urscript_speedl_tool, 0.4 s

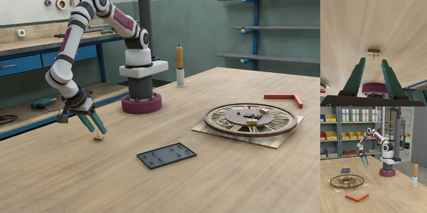R -231 389 974, 25 86 45, -88 1 48, 39. Camera 428, -2 31 95, 100 6 0

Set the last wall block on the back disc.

speedl(in_tool([0.006, 0.004, 0.011, -0.01, 0.01, -0.01]), a=5)
rq_move(129)
